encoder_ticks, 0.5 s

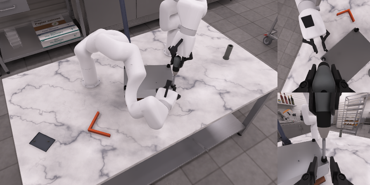R joints 32 52 -39 77 85 127 -135, 524 -32 216, -62 76 -18, 77 63 -1, 30. L joints -1 -6 30 110 18 60 -45, 480 24 341, 12 -32 -94, -93 -37 1, 36. Camera 1110 -552 1049, -58 33 -75, 49 87 0
2412,2644,1604,2922,3017,3489,508,30,2041,1978,2393,3296,2251,2736,1540,36

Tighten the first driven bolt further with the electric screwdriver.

2412,2644,1604,2922,3017,3489,508,30,2040,1961,2405,3329,2229,2695,1649,0
